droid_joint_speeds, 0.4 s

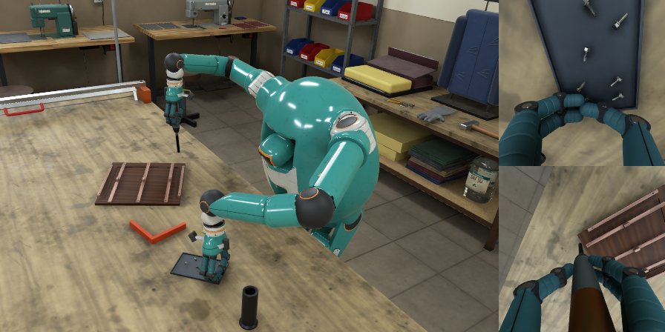R joints -26 81 56 121 95 -102 -16, 271 -500 198, 0 1 -100, 83 56 0, 19, tips 0 -18 143, 12 17 145, -12 19 146. L joints 86 54 -83 104 -106 81 -80, 460 179 3, 1 14 -99, -88 -47 -8, 0, tips 0 6 128, 12 -5 130, -12 -5 129. Torso joints 437. Base. Camera 951 1044 890, -49 -73 -47, -84 54 5

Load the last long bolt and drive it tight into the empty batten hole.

[0.00, 0.00, 0.00, 0.00, 0.00, 0.00, 0.00, 0.96, 0.000, 0.000, 0.000, 0.000, 0.000, 0.000, 0.000, 0.000, 0.000, 0.04, 0.01, 0.03, 0.04, 0.04, 0.05, 0.02, 1.00, 0.000, 0.004, 0.004, 0.000, -0.003, 0.002, 0.000, -0.001, 0.002, 0.000, 0.000, 0.000, 0.000]
